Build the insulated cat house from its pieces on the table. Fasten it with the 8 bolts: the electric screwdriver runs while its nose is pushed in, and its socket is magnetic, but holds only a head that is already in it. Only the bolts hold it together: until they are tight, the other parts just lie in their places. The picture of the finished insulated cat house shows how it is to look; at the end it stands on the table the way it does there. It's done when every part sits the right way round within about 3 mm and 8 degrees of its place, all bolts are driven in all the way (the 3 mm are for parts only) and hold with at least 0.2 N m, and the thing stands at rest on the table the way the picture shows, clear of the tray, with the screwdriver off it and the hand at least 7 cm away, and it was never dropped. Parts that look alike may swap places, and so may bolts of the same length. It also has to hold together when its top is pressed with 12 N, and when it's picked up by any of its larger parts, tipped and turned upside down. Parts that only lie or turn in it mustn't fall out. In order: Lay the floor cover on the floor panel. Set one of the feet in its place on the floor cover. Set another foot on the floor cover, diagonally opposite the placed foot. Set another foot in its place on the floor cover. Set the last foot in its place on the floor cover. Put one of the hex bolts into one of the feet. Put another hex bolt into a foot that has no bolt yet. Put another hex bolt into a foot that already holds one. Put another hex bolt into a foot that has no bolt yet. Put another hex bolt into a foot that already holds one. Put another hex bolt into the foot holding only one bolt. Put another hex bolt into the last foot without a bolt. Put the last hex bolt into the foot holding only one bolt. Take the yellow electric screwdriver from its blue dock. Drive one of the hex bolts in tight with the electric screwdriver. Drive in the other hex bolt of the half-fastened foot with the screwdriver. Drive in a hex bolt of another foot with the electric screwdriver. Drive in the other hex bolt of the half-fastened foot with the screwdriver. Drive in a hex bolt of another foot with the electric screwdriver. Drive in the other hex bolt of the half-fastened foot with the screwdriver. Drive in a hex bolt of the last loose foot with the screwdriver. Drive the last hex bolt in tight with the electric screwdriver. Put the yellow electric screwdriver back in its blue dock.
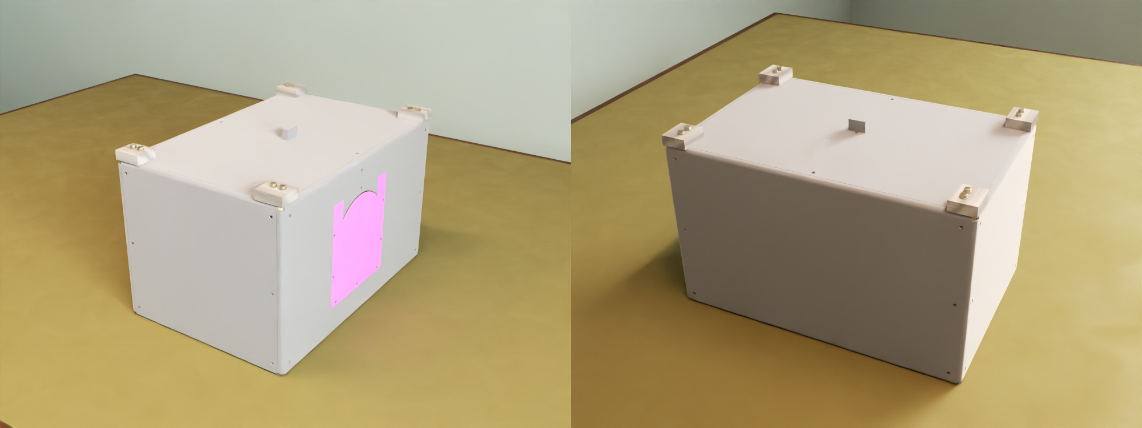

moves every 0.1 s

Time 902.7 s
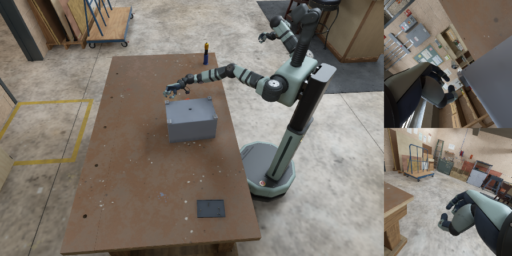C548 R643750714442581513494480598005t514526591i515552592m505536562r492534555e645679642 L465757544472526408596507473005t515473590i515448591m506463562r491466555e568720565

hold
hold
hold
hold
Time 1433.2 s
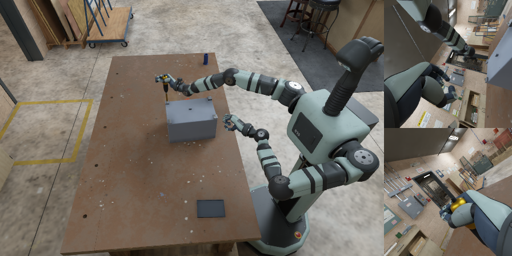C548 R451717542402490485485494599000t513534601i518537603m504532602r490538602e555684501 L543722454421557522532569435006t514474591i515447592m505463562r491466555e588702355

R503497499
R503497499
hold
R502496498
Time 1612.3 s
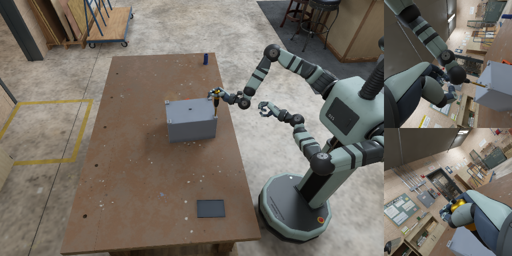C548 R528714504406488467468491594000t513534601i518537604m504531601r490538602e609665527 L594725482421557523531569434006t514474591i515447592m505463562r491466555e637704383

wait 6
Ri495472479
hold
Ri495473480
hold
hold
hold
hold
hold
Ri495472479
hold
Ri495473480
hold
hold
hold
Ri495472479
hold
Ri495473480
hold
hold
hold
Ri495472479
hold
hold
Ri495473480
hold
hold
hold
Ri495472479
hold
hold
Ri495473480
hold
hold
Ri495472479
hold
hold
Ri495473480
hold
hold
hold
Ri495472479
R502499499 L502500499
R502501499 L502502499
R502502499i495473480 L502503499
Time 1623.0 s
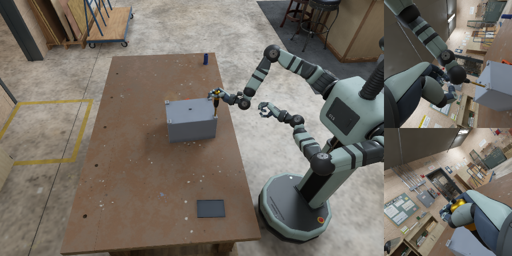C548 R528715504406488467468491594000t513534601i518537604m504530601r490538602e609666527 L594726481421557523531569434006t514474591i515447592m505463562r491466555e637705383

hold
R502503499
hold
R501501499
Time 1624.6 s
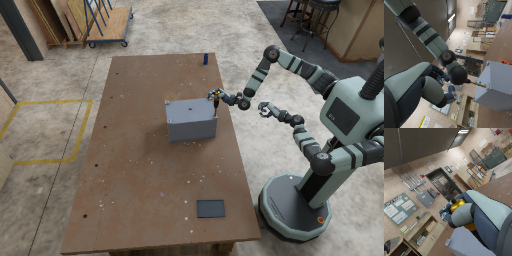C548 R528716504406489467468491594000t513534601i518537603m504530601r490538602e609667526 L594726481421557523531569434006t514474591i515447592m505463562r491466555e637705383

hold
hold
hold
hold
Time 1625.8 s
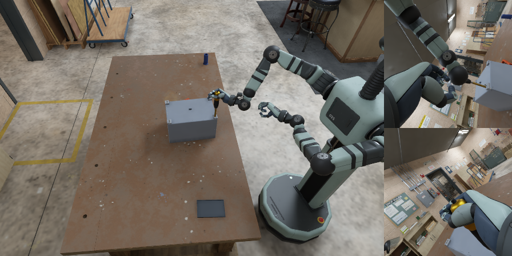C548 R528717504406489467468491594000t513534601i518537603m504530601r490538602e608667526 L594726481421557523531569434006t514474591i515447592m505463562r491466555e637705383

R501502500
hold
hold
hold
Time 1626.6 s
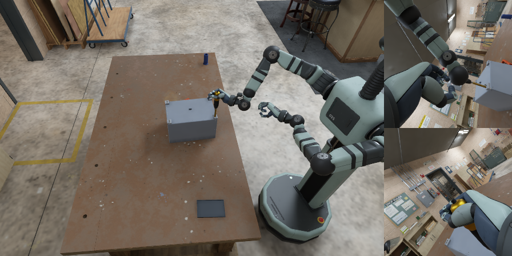C548 R528717504406489467468491594000t513534601i518537604m504530601r490538602e608667526 L594726481421557523531569434006t514474591i515447592m505463562r491466555e637705383

hold
hold
hold
R502502499
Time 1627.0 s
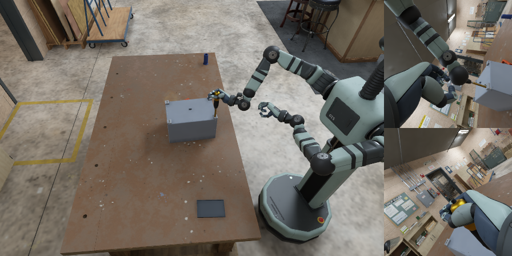C548 R528717504406489467468491594000t513534601i518537604m504530601r490538602e608667526 L594726481421557523531569434006t514474591i515447592m505463562r491466555e637705383

Ri495473480
hold
R501502500
hold
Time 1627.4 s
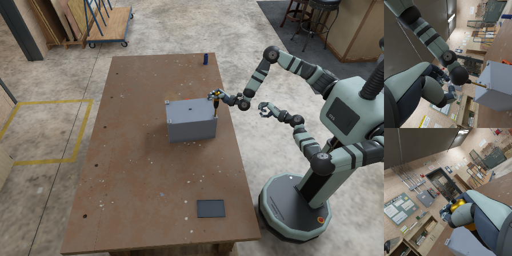C548 R528717504406489467468491594000t513534601i518537604m504530601r490538602e608667526 L594726481421557523531569434006t514474591i515447592m505463562r491466555e637705383

hold
R502502499
hold
hold
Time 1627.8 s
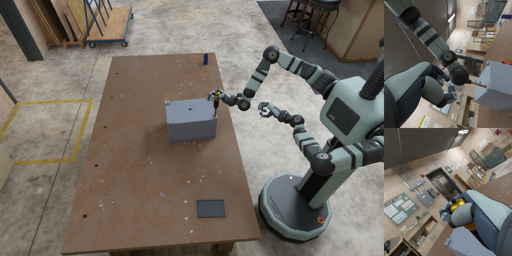C548 R528717504406489467468491594000t513534601i518537604m504530601r490538602e608667526 L594726481421557523531569434006t514474591i515447592m505463562r491466555e637705383

R501502500
hold
hold
R502502499
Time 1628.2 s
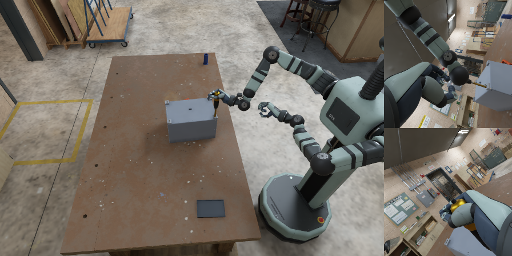C548 R528717504406489467468491594000t513534601i518537604m504530601r490538602e608667526 L594726481421557523531569434006t514474591i515447592m505463562r491466555e637705383

hold
hold
R501502500
hold
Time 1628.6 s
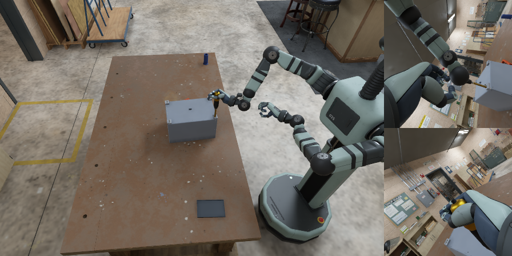C548 R528717504406489467468491594000t513534601i518537604m504530601r490538602e608668526 L594726481421557523531569434006t514474591i515447592m505463562r491466555e637705383

hold
R502502499
hold
R501502499t506518492i495472479
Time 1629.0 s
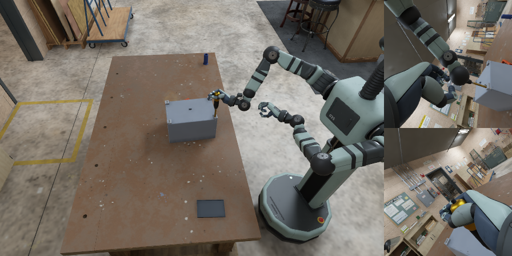C548 R528718504406489467468491594000t513534601i518537604m504530601r490538602e608667525 L594726481421557523531569434006t514474591i515447592m505463562r491466555e637705383

Ri495473480
hold
hold
hold
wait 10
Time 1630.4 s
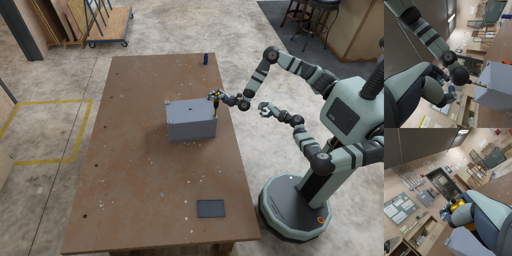C548 R528718504406489467468491594000t513534601i518537604m504530601r490538602e608668526 L594726481421557523531569434006t514474591i515447592m505463562r491466555e637705383

hold
hold
hold
hold
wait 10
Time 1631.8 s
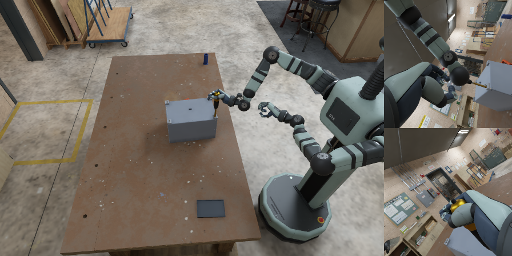C548 R528718504406489467468491594000t513534601i518537604m504530601r490538602e608668526 L594726481421557523531569434006t514474591i515447592m505463562r491466555e637705383

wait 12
Ri495473480
hold
hold
hold
hold
hold
hold
hold
hold
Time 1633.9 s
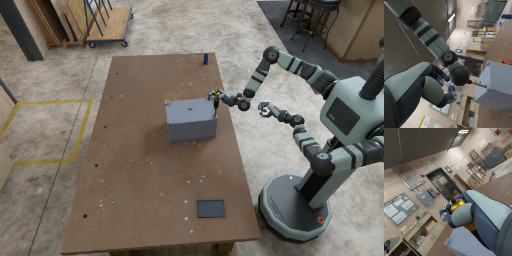C548 R528718504406489467468491594000t513534601i518537604m504530601r490538602e608668526 L594726481421557523531569434006t514474591i515447592m505463562r491466555e637705383

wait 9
Ri495473480
hold
R501500500
R502498500
R502496501
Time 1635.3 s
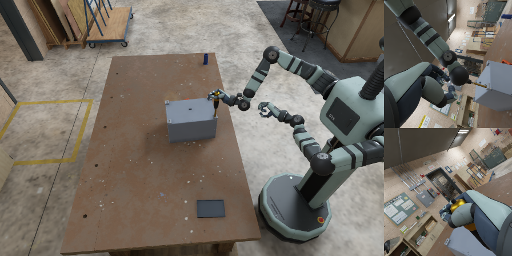C548 R528717504406489467468491594000t513534601i518537604m504530601r490538602e608667526 L594726481421557523531569434006t514474591i515447592m505463562r491466555e637705383

R502493500
R502490500i495472479
R502486500i495471477
R503488503i495472478
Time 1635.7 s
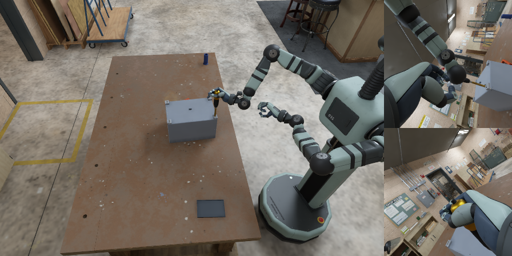C548 R528714504406488467468492594000t513534601i518537604m504530601r490538602e609665527 L593726482421557523531569434006t514474591i515447592m505463562r491466555e637705383

R503492505e503500504 L503499499
R501495505i495471477
R500497504
hold
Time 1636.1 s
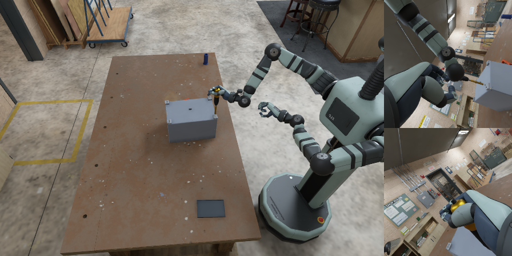C548 R528713506406488467468491594000t513534601i518537603m504530601r490538602e610664528 L594726482421557523531569434006t514474591i515447592m505463562r491466555e637705383

hold
hold
hold
Ri495472478
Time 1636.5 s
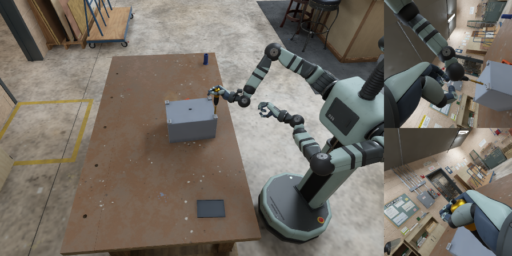C548 R528712506406488467468491594000t513534601i518537603m504530601r490538602e610664528 L594726481421557523531569434006t514474591i515447592m505463562r491466555e637705383

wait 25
Ri495472478
hold
hold
hold
hold
hold
hold
hold
hold
hold
hold
hold
hold
hold
hold
hold
hold
hold
hold
hold
Ri495472478
hold
hold
hold
hold
hold
hold
hold
hold
hold
hold
Rt507519492
R502500499
R502502499
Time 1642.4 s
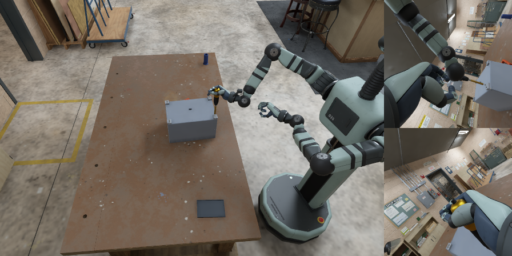C548 R528713506406488467468491594000t513534601i518537603m504530601r490538602e610665528 L594726482421557523531569434006t514474591i515447592m505463562r491466555e637705383

R502503499
hold
R502500499
hold
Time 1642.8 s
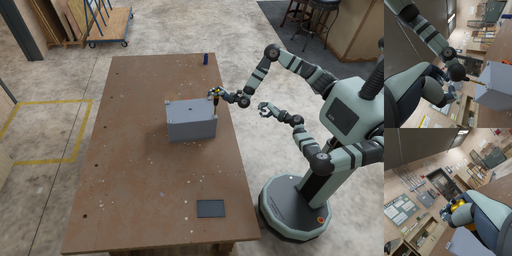C548 R528714506406488467468492594000t513534601i518537603m504530601r490538602e610665527 L594726482421557523531569434006t514474591i515447592m505463562r491466555e637705383

hold
hold
hold
hold
hold
hold
Ri495472478
hold
hold
hold
hold
hold
hold
hold
hold
hold
hold
hold
hold
hold
hold
hold
hold
hold
hold
hold
hold
hold
Ri495472478
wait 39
R502499499 L502500499
R502500499 L502501499
R502500499
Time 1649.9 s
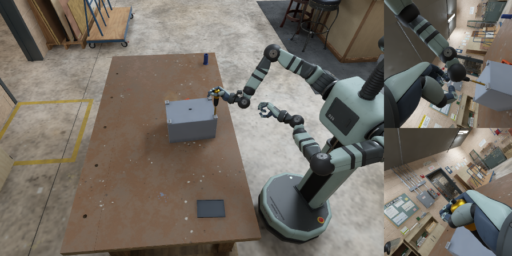C548 R528714506406488467468491594000t512534601i518536603m504530601r490538602e610666527 L594727481421557523531569434006t514474591i515447592m505463562r491466555e637705383

L502501500
Rt508519491 L502500500
R502499500
Ri495472478
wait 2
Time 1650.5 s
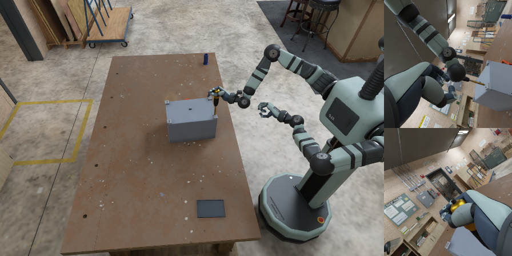C548 R528715506406488467468491594000t513534601i518537603m504530601r490538602e610666527 L594727482421557523531569434006t514474591i515447592m505463562r491466555e637705383

hold
hold
hold
hold
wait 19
